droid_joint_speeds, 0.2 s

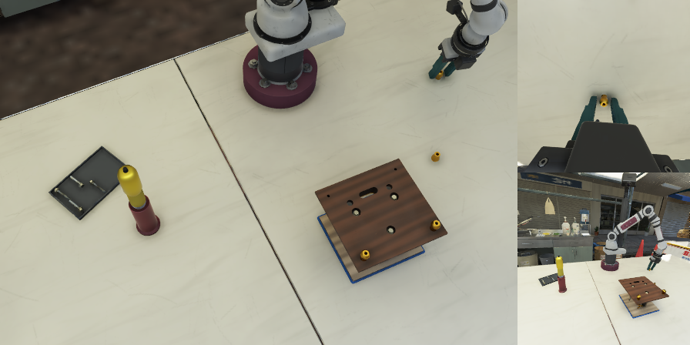R joints -56 44 108 13 42 39, 157 338 21, -25 6 -97, -25 -97 0, 26. Camera 719 -395 1005, -45 21 -87, 43 90 0

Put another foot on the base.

[0.00, 0.02, -0.01, 0.01, -0.01, 0.00, 0.84]
